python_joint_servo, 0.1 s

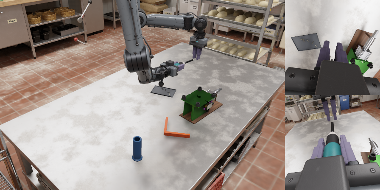R joints 10 16 -86 71 41 13 30, 356 92 1004, 72 69 -10, 69 -72 0, 34. L joints 10 0 0 81 -21 -91 65, 488 217 999, 0 0 -100, 70 -72 0, 16. Torso joints 716. Base. Camera 51 -1184 1616, 6 84 -53, 100 -7 1
right.servo_j([0.167, 0.280, -1.500, 1.242, 0.718, 0.235, 0.528])
right.gripper.move(0.034)
left.servo_j([0.179, -0.006, 0.002, 1.416, -0.362, -1.595, 1.130])
left.gripper.move(0.016)
torso.move(0.716)
base.move(0.000, 0.000, 0.000)

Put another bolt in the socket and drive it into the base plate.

right.servo_j([0.246, 0.271, -1.648, 1.210, 0.833, 0.174, 0.628])
right.gripper.move(0.025)
left.servo_j([0.180, -0.006, 0.002, 1.413, -0.362, -1.594, 1.130])
